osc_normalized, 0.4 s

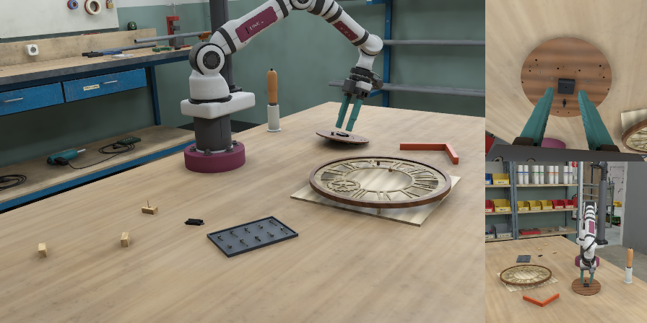R 201 356 53, -14 -36 -92, 93 -37 0, 39. Camera 939 -892 428, -65 69 -31, 74 67 -6

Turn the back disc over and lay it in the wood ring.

[0.000, 0.005, -0.045, 0.000, 0.000, 0.000, 0.02]
